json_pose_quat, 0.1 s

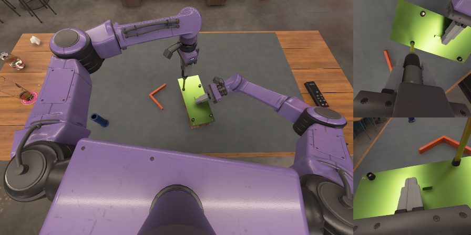R 462 -58 88, -33 81 -48, 92 38 0, 0. L 535 29 238, 0 0 -100, -87 -50 0, 33. Base. Camera 103 8 720, 36 5 -93, 14 -99 0
{"right": {"position": [0.462, -0.058, 0.088], "rotation": [0.423, -0.479, -0.715, -0.284], "gripper": 0.000}, "left": {"position": [0.535, 0.029, 0.238], "rotation": [0.002, -0.866, 0.501, 0.000], "gripper": 0.033}, "base": [0.000, 0.000, 0.000]}

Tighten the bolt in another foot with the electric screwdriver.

{"right": {"position": [0.462, -0.058, 0.084], "rotation": [0.422, -0.480, -0.716, -0.282]}, "left": {"position": [0.536, 0.029, 0.235], "rotation": [0.001, -0.866, 0.501, 0.001], "gripper": 0.023}}
